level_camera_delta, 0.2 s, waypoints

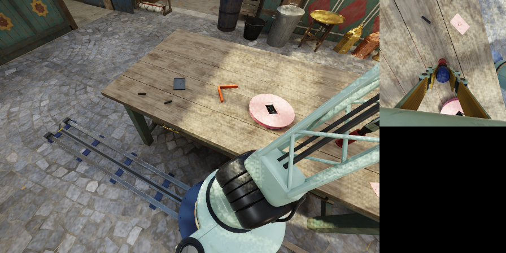R 751 483 343, -1 100 -1, -84 -1 -54, 37. Base. Camera 663, 0 83 56, 100 0 0

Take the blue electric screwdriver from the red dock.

R500464501500500500490
